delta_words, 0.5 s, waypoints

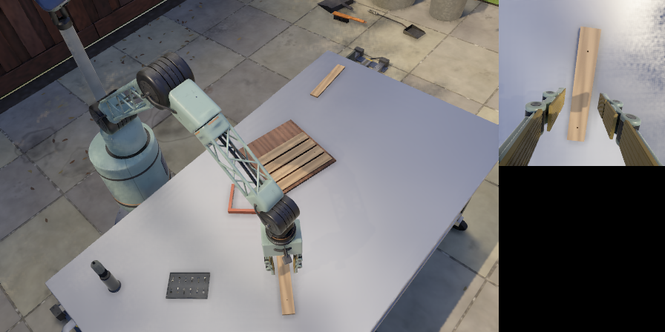R -22 1333 620, 0 100 0, -100 0 -4, 64. Base. Camera 1404, -8 78 62, 99 10 0

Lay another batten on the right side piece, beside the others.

R down 42 near 8 tipaway 0 B500500500
